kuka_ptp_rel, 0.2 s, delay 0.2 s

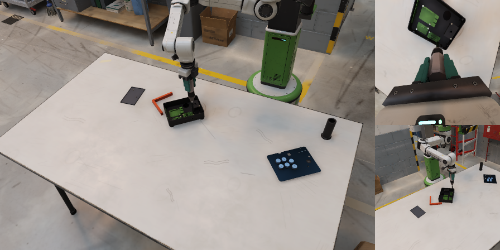R joints 80 99 -105 101 -83 73 115, 721 -225 992, 0 1 -100, -99 11 0, 33. Torso joints 455. Base. Camera 1657 374 1897, -57 -39 -73, -48 87 -9

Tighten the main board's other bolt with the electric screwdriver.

PTP_REL {A1 -0.04, A2 0.00, A3 -0.01, A4 0.10, A5 -0.03, A6 -0.03, A7 0.14}
GRIP(0.0)
